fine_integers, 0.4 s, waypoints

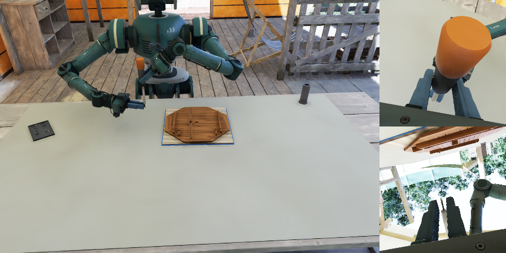R 425 -82 131, 17 98 -10, -98 18 0, 12. L 429 -66 267, 13 -78 -62, -99 -17 1, 29. Base. Camera 1610 95 793, -83 3 -55, 5 100 -1
42491,-8185,13128,-11459,13675,10346,1238,42924,-6588,26686,18409,-15445,8891,2932,0,0,0

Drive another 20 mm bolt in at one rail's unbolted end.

40886,-20727,12550,-14989,15078,9671,1238,41534,-4691,26053,17708,-16032,8548,12,3,-2,1
